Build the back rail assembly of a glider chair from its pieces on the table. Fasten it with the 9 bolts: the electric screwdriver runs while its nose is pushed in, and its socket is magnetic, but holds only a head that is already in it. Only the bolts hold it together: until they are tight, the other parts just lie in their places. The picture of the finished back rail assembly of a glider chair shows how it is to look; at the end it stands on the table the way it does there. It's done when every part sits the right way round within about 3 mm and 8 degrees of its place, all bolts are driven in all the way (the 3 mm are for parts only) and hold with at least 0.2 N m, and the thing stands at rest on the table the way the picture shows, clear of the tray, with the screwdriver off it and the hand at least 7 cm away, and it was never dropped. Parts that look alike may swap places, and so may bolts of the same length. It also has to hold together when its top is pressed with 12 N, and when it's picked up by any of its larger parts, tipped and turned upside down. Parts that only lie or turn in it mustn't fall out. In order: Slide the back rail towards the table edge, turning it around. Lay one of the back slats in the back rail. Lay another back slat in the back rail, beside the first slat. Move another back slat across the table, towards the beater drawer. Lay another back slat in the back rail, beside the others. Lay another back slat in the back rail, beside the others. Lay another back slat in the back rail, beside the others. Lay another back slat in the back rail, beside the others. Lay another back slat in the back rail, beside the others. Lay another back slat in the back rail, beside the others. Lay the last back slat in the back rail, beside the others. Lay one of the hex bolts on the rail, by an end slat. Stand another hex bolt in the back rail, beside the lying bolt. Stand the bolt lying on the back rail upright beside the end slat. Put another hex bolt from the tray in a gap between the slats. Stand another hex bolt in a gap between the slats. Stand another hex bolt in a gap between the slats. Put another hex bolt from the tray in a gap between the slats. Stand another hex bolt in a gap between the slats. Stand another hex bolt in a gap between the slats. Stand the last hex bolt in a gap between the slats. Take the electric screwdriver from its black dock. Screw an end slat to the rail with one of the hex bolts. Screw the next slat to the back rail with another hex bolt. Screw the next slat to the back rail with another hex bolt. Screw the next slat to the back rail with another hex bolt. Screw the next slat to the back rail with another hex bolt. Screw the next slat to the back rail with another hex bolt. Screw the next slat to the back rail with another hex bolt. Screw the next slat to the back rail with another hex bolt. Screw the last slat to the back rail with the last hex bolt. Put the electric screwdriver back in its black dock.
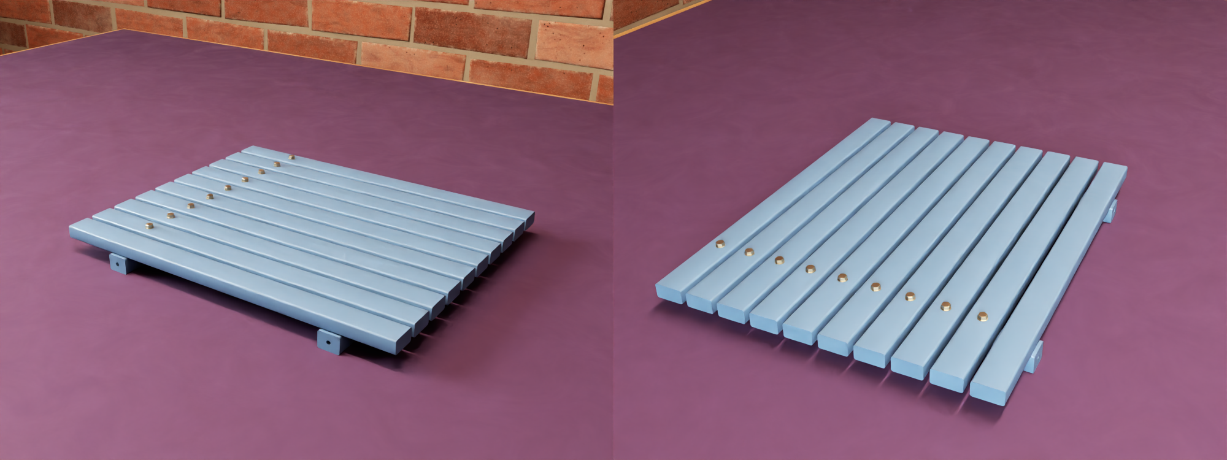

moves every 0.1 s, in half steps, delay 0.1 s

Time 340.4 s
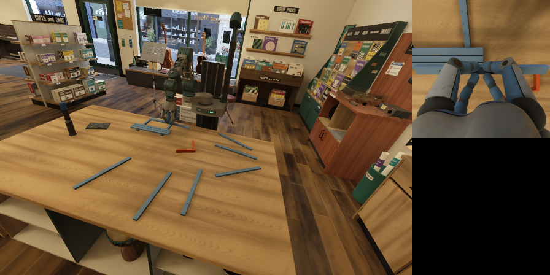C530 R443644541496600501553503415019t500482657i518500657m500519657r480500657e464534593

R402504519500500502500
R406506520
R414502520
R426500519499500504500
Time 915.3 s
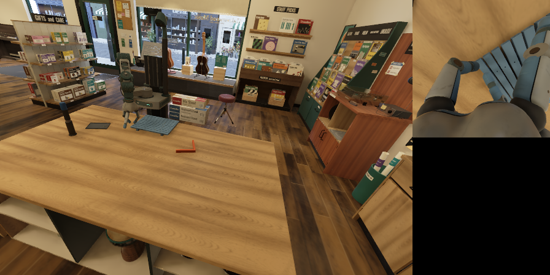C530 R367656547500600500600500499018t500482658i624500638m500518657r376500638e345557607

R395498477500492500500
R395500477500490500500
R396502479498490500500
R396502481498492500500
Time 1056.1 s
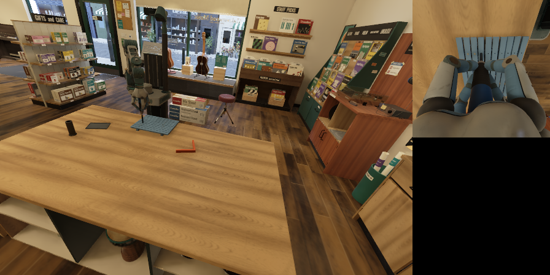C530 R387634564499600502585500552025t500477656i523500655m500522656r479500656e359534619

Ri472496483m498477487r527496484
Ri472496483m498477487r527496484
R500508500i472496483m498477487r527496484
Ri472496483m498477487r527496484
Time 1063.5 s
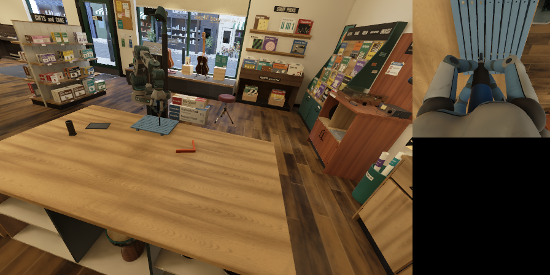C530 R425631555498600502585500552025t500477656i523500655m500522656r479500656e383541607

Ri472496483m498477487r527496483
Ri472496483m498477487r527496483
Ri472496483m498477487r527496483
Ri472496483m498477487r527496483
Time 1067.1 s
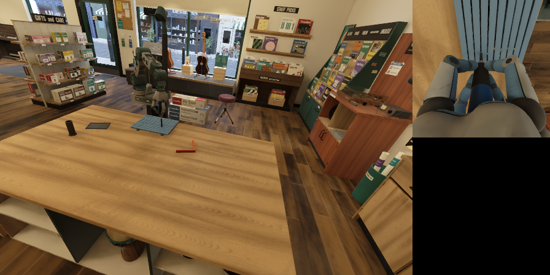C530 R428632552499600502585500552025t500477656i523500655m500522656r479500656e386543605

Ri472497483m497477487r527496483
R500504502i472497483m497477487r527496483
R500504502i472497483m497477487r527496483
R500506500i472497483m497477487r527496483
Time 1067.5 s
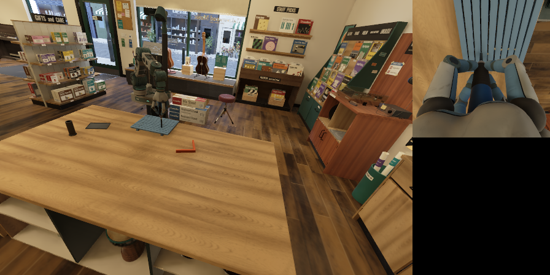C530 R428633552499600502585500552025t500477656i523500655m500522656r479500656e386543604

R502508500i472497483m497477487r527496483
R502512500i472497483m497477487r527496483
R500512500i472497483m497477487r527496483
R500512500i472497483m497477487r527496483
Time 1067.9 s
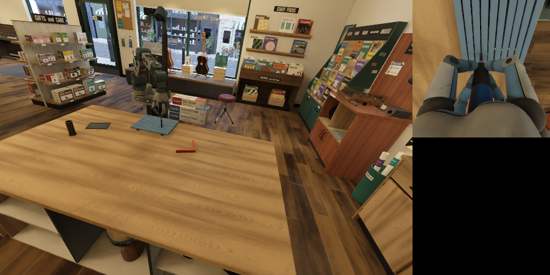C530 R428634552499600502585500552025t500477656i523500655m500522656r479500656e387544604

Ri472497483m497477487r527496483
Ri472497483m497477487r527496483
Ri472497483m497477487r527496483
Ri472497483m497477487r527496483
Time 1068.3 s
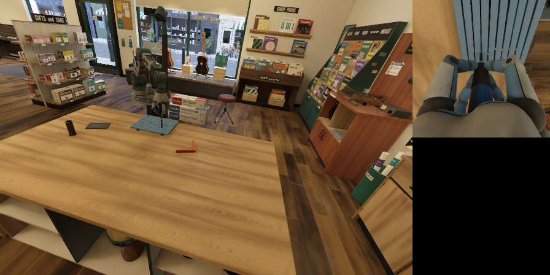C530 R428634552499600501585500552025t500477656i523500655m500522656r479500656e387544604

Ri472497483m497477487r527496483
Ri472497483m497477487r527496483
Ri472497483m497477487r527496483
Ri472497483m497477487r527496483
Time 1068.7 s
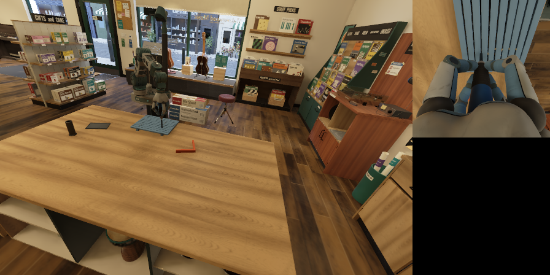C530 R428634552499600501585500552025t500477656i523500655m500522656r479500656e387544604

Ri472497483m497477487r527496483
R498502500i472497483m497477487r527496483
R498494500i472497483m497477487r527496483
R498484500i472497483m497477487r527496483
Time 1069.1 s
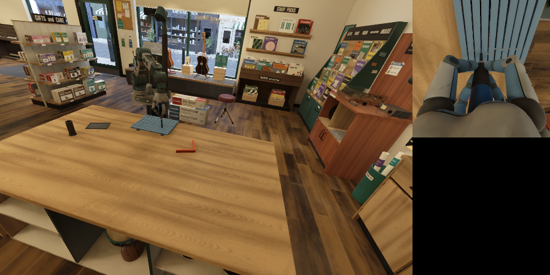C530 R428634552499600501585500552025t500477656i523500655m500522656r479500656e386544604

R500474500i472497483m497477487r527496483
R498464500i472497483m497477487r527496483
R491464504i472497483m497477487r527496483
R470472514i472497483m497477487r527496483
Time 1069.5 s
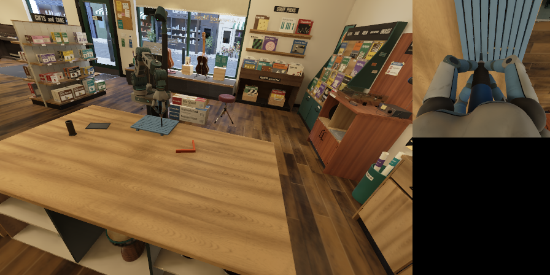C530 R428629552499600502585500552025t500477656i523500655m500522656r479500656e385542606

R442486531i472497483m497477487r527496483
R418494544i472497483m497477487r527496483
R408496544i472497483m497477487r527496484
R406496543i472497483m497477487r527496484
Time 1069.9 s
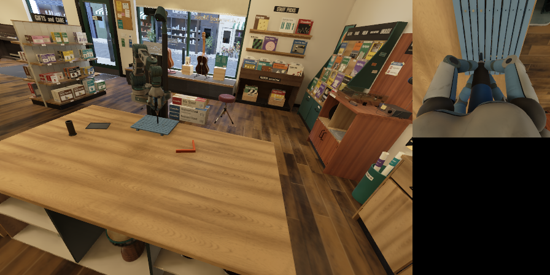C530 R414626559499600501585500552025t500477656i523500655m500522656r479500656e372536614

R406498545i472497483m497477487r527496483
R414500543i472497483m497477487r527496483
R430502534i472497483m497477487r527496483
R454502522i472497483m497477487r527496484
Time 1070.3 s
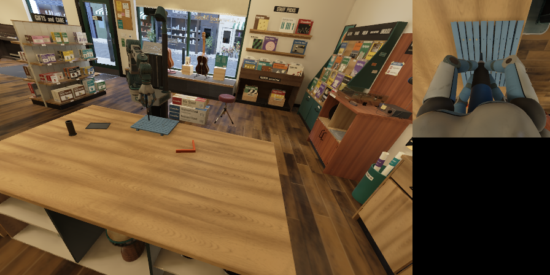C530 R395626568499600501585500552025t500477656i523500655m500522656r479500656e359532624

R480504509i472497483m497477487r527496484
Ri472497483m497477487r527496483
Ri472497483m497477487r527496483
R500498500i472497483m497477487r527496484
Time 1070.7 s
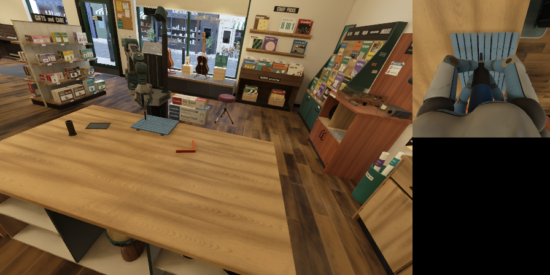C530 R391627570499600502585500552025t500477656i523500655m500522656r479500656e358532625

Ri472497483m497477487r527496484
Ri472497483m497477487r527496484
Ri472497483m497477487r527496483
Ri472497483m497477487r527496483
Ri472497483m497477487r527496484
Ri472497483m497477487r527496484
Ri472497483m497477487r527496484
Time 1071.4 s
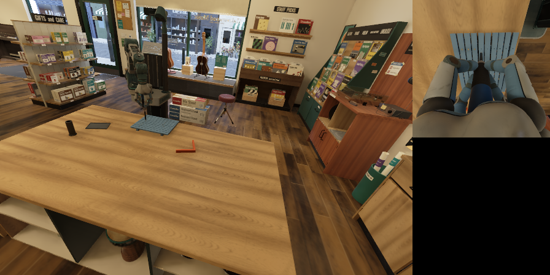C530 R391627570499600502585500552025t500477656i523500655m500522656r479500656e358532625

Ri472497483m497477487r527496483
Ri472497483m497477487r527497483
Ri472497483m497477487r527497484
Ri472497483m497477487r527497484
Ri472497483m497477487r527497484
Ri472497483m497477487r527497484
Ri472497483m497477487r527497483
Ri472497483m497477487r527497483
Ri472497483m497477487r527497484
Ri472497483m497477487r527497484
Ri472497483m497477487r527497484
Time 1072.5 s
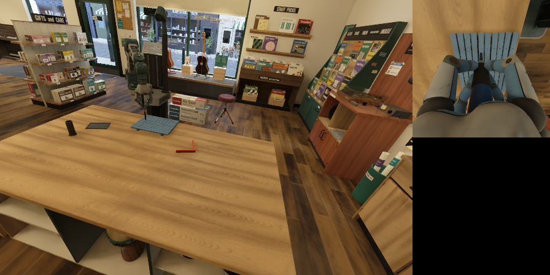C530 R391627570499600502585500552025t500477656i523500655m500522656r479500656e358532625

R498498500i472497483m497477487r527497484
R493500504i472497483m497477487r527497484
R487500505i472497483m497477487r527497484
R485502504i472497483m497477487r527497484
R488502503i472497483m497477487r527497484
